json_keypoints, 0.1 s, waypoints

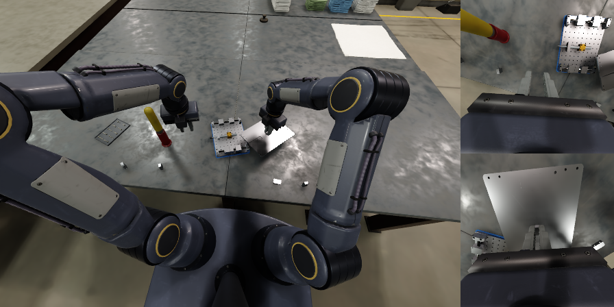R 542 -114 73, -1 -1 -100, -74 -67 1, 8. L 424 211 200, 16 5 -99, 26 -97 0, 24. Base. Camera 41 8 693, 51 5 -86, 11 -99 0
{"right": {"points": [542.9, -113.1, 193.3, 552.4, -104.7, 73.2, 531.9, -123.2, 73.4]}, "left": {"points": [404.5, 205.4, 318.2, 429.7, 189.7, 199.9, 418.5, 231.9, 200.0]}, "base": [0.0, 0.0, 0.000]}

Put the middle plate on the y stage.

{"right": {"points": [546.1, -66.9, 203.3, 551.7, -58.5, 83.2, 540.2, -75.2, 83.3]}, "left": {"points": [403.6, 205.2, 318.1, 428.9, 189.5, 199.8, 417.7, 231.7, 199.8]}}
